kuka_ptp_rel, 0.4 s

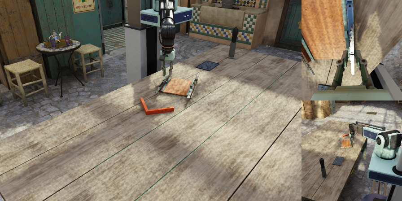R joints 48 79 98 98 0 -79 -163, 481 -480 56, 1 0 -100, -91 -41 -1, 22. Torso joints 680. Base. Camera 1290 -1474 610, -60 63 -50, 73 68 0

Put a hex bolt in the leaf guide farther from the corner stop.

PTP_REL {A1 -5.35, A2 0.83, A3 -26.3, A4 -26.3, A5 -3.70, A6 3.77, A7 17.57}
